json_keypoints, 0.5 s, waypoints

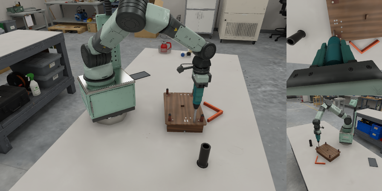R 351 324 219, 1 0 -100, -88 47 -1, 37. Camera 920 -245 697, -76 39 -52, 46 89 -2
{"arm": {"points": [349.8, 324.0, 338.6, 375.9, 311.2, 218.8, 326.0, 337.7, 218.4]}}

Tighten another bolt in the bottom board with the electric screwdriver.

{"arm": {"points": [349.5, 322.7, 332.6, 359.7, 319.1, 212.7, 342.0, 328.5, 212.6]}}
